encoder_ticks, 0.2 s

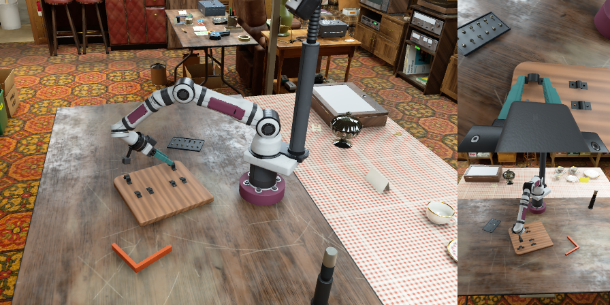R joints 61 63 68 -57 107 121, 95 -368 63, -62 33 -71, 46 89 0, 32. Camera 1142 506 932, -74 -42 -52, -51 86 3
2744,2769,2821,1399,3270,3422,32

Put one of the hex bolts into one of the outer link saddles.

2747,2754,2823,1374,3280,3336,32
